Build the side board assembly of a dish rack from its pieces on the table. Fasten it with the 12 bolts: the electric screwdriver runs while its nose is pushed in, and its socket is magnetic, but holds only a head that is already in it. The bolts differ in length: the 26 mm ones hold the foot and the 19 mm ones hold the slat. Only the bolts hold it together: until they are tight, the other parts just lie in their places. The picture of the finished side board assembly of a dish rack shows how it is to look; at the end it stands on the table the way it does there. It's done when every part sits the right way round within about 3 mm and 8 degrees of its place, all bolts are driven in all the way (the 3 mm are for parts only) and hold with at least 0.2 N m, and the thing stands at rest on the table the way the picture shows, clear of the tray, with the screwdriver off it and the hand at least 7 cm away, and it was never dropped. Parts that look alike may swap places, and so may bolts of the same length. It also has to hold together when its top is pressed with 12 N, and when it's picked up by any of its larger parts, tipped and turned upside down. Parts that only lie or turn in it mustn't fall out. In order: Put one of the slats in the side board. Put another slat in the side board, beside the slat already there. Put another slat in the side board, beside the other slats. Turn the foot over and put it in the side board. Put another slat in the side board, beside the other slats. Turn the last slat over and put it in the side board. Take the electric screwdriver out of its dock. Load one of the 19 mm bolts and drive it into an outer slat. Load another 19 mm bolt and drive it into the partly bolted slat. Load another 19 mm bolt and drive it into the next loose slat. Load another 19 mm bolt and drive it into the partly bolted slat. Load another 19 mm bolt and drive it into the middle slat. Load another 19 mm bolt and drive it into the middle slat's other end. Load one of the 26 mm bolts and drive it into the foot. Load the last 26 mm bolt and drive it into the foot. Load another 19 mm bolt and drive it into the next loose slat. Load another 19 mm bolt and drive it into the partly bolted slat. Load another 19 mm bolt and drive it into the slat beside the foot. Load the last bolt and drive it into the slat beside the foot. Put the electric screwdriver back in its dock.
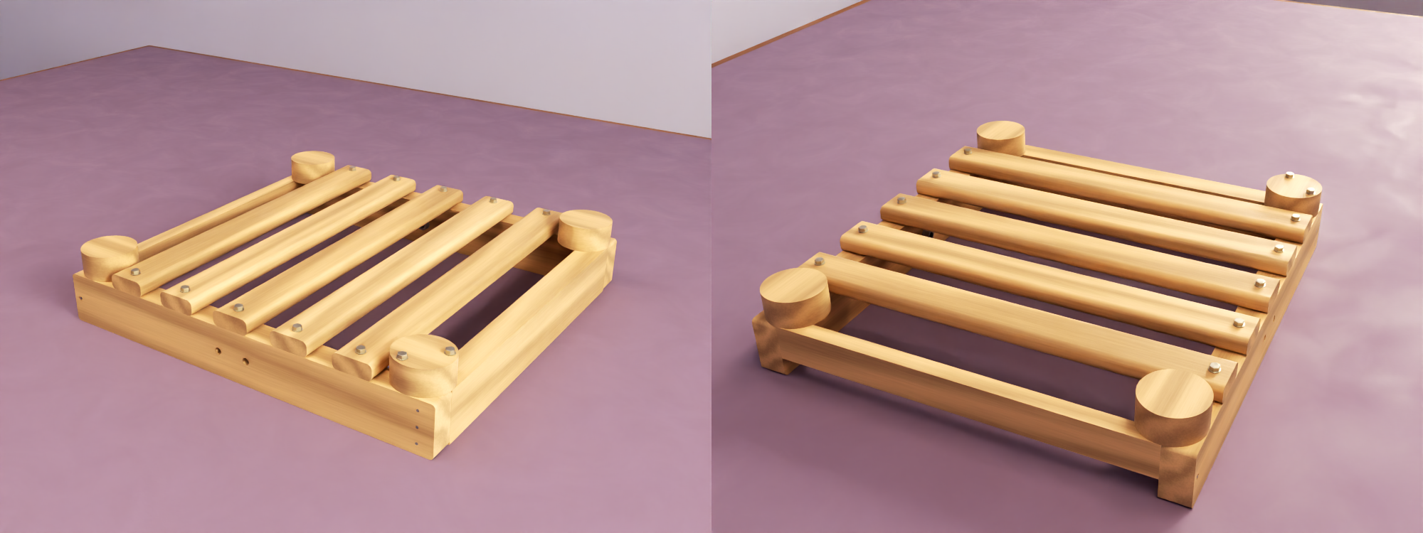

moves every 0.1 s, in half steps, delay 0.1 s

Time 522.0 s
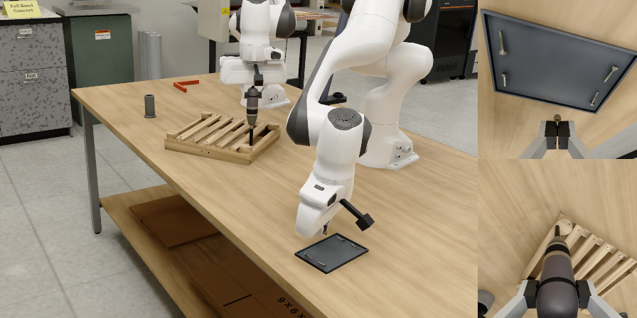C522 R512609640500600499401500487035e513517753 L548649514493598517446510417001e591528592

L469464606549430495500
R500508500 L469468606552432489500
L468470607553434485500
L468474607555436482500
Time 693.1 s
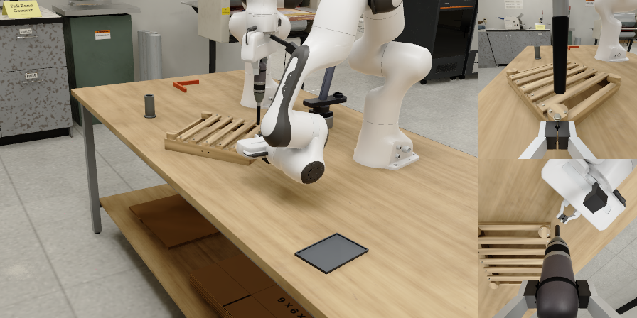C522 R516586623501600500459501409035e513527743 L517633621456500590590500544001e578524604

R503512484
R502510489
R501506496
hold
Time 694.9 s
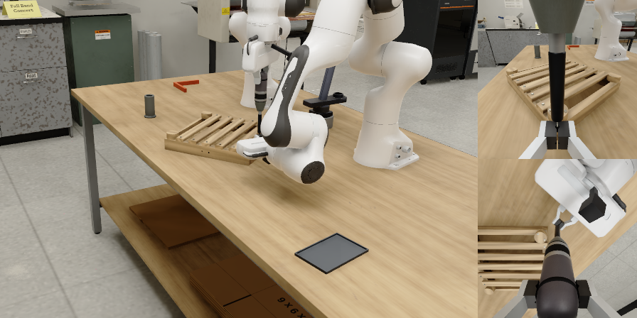C522 R517591620501600500459501409035e513530740 L517633621456501590590500544001e578524604

R500496500
hold
R500500500
hold
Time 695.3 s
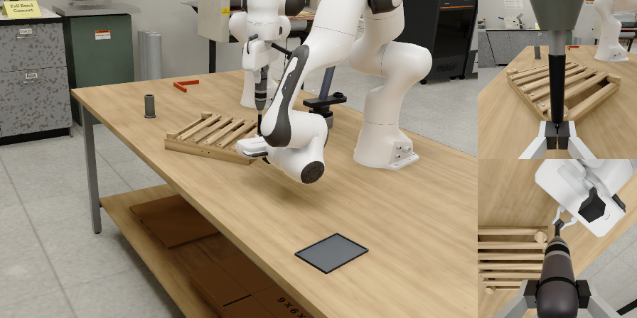C522 R517590620501600500459500409035e513530740 L517633621456500590590500544001e578524604

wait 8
L500500500500500500514
L500500500500500500510
hold
hold
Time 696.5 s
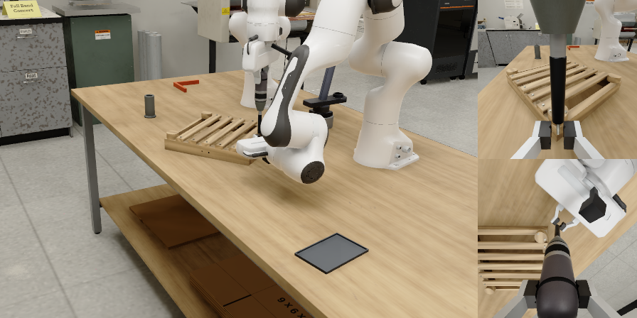C522 R517591620501600500459501409035e513530740 L517633621456500590590500544011e578524604

hold
R499496502 L501500496
R500492503 L505500488
R501492517500504500500 L511500478
R505492534500508500500 L518500468
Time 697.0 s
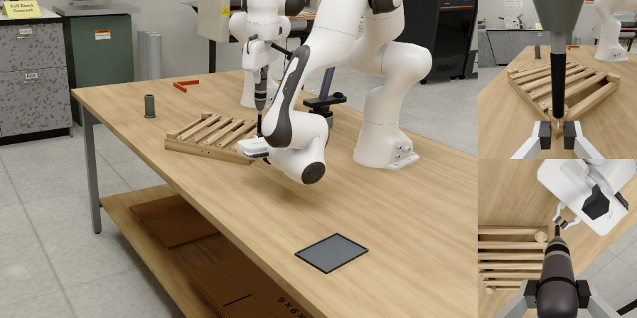C522 R517590621501600500459500409035e513530741 L517633619456500590590500544011e578524603

R506496558500512500500 L525500453
R511500579500516500500 L528500440
R512504596500520500500 L532500432
R513508604501522498500 L533500431
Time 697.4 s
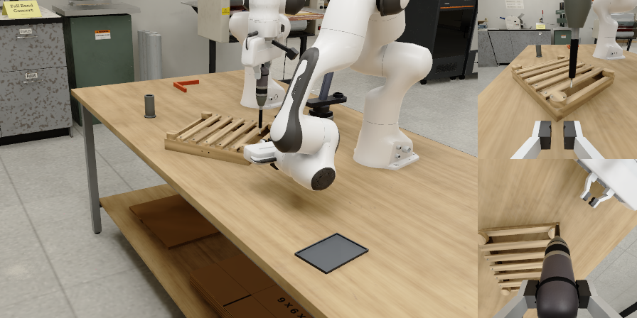C522 R518590634501600499450500414035e513519751 L523633609456500590590500544011e581525600

R512510608503522500500 L531500437
R511512610503522500500 L526500446
R514510610503522500500 L519500463502500501500
R512510608503522500500 L512500476
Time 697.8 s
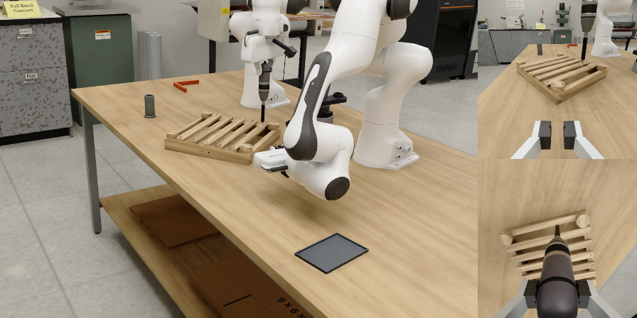C522 R521593657501600499436500423035e517506769 L529633596456500590590500544011e584528596

R512510605502522501500 L506502490
R512510605502522501500
R512508605501522498500
R510508604501522498500
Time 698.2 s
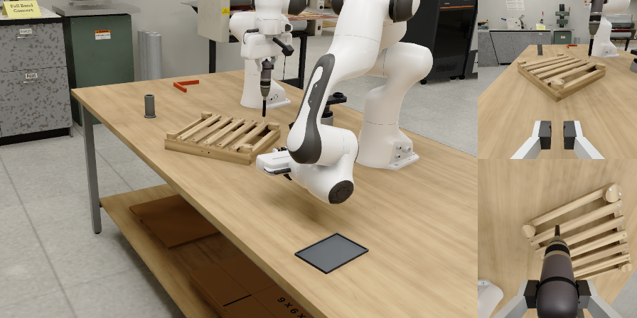C522 R524596679500600498424499435035e524499788 L530633594456500590590500544011e584529594

R510510596503520500500
R512512584503516500500e517498573
R510512562502512501500
R507512541502508501500
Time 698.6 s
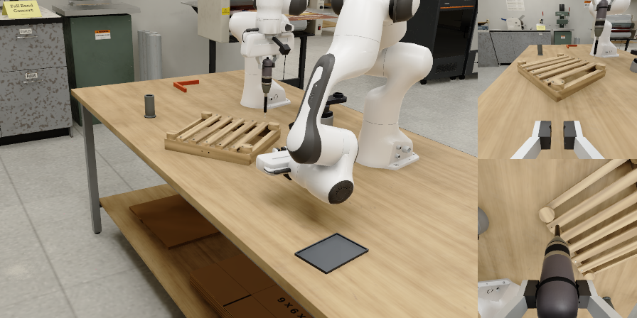C522 R526599700501600498415499447035e530498809 L530633594456500590590500544011e584529594

R504510520503504500500
R502508507
hold
hold
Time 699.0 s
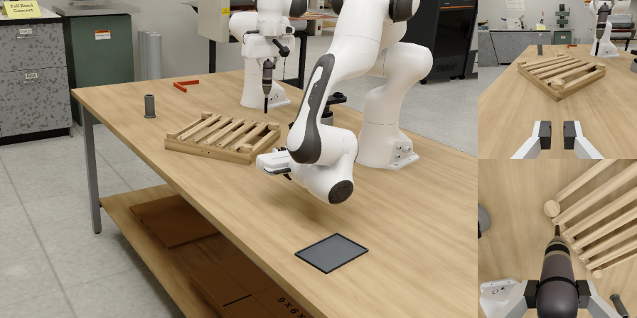C522 R526601703501600499414500449035e530498810 L530633594456500590590500544011e584529594

hold
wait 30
R500502500
R500506500
R500510500
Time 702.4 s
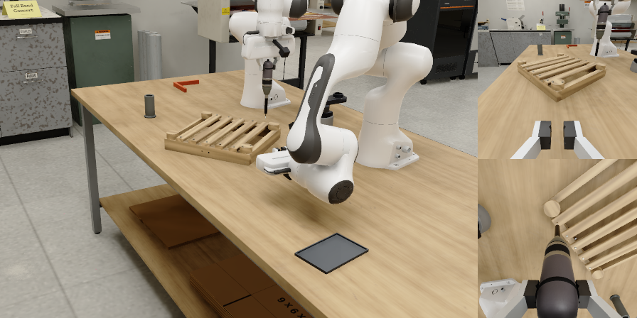C522 R526602702501600499414500449035e530498810 L530633594456500590590500544011e584529594

R499512502
R499512502
R500508500
R500504500
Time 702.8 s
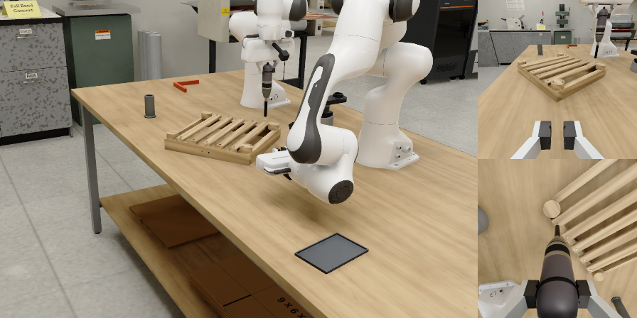C522 R526604703501600499414500449035e530498808 L530633594456500590590500544011e584529594

hold
R500502500
R500502500
hold
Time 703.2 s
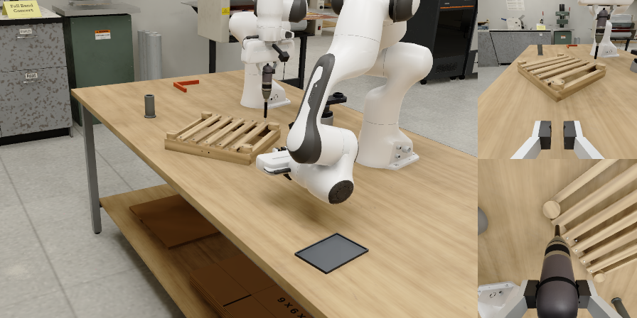C522 R526605703501600499414500449035e530498808 L530633594456500590590500544011e584529594

R500500500
R500500500500510500500
R500502500500526500500
R500502500500536500500
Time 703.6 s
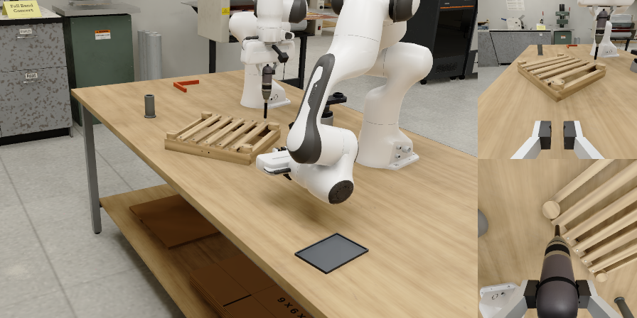C522 R526606703501600499412500453035e530498807 L530633594456500590590500544011e584529594

R502502501500538500500
R502500501500536500500
R500500500500536500500
R500500500500526500500
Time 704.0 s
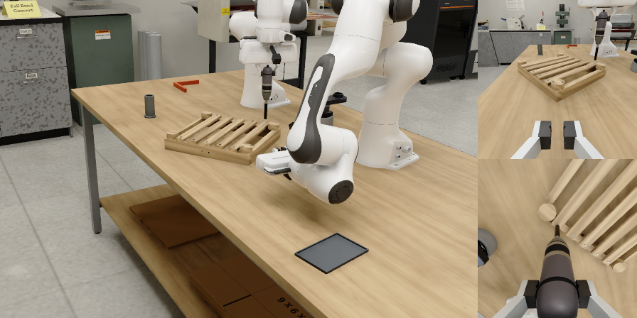C522 R526606703500600499402500479035e531498807 L530633594456500590590500544011e584529594

hold
hold
hold
hold
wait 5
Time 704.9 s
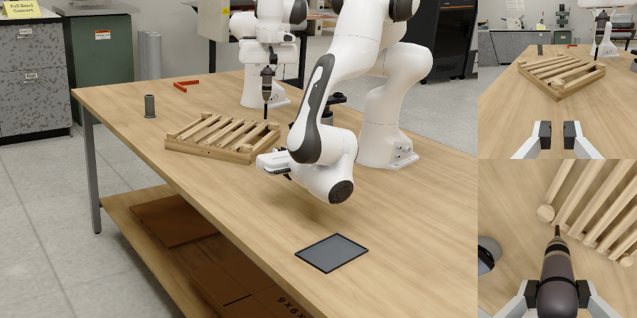C522 R526607703500600499401500487035e531498807 L530633594456500590590500544011e584529594

hold
R500502500
R500506500
R500508500
R500508500
R500508500
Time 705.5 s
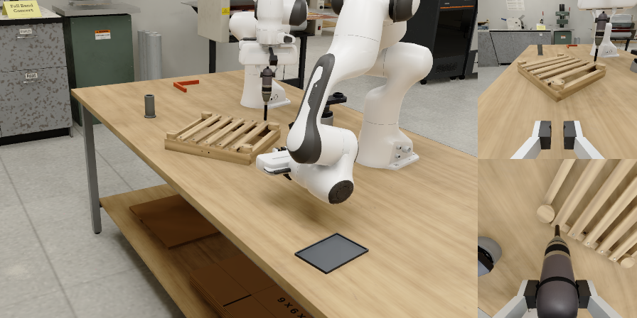C522 R526608703500600499401500487035e531498806 L530633594456500590590500544011e584529594

R500508500
R500510500
R500512500
hold
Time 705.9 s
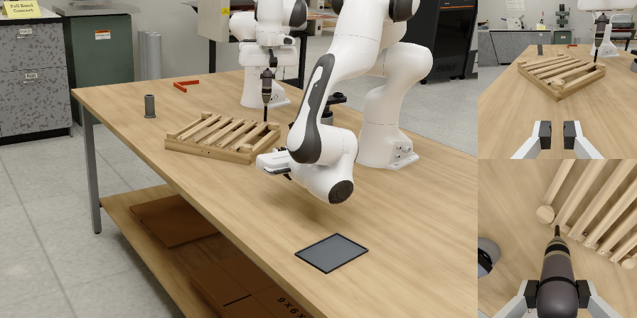C522 R526609703500600499401500487035e531498805 L530633594456500590590500544011e584529594

hold
hold
R499508502
hold
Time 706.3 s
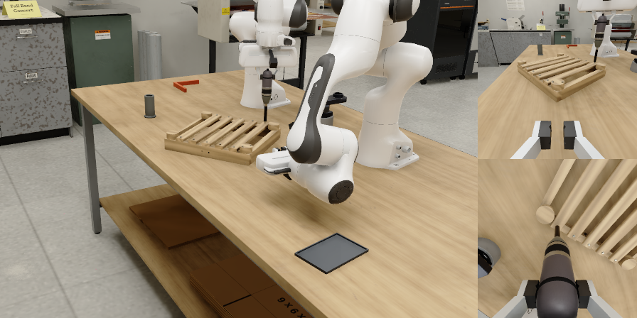C522 R526609703500600499401500487035e530498805 L530633594456500590590500544011e584529594

hold
R502508501
hold
hold
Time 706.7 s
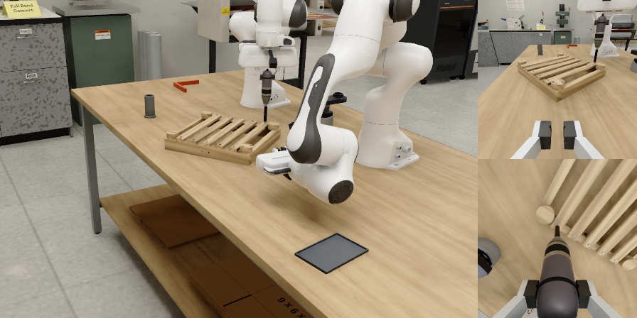C522 R526610703500600499401500487035e530498805 L530633594456500590590500544011e584529594

R499508502
hold
hold
R502508501
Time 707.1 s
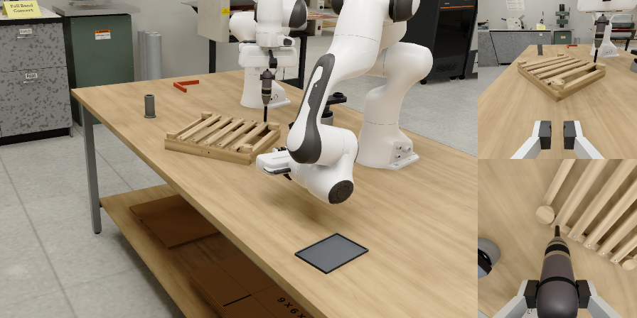C522 R526610703500600499401500487035e530498804 L530633594456500590590500544011e584529594

hold
hold
hold
R499508502
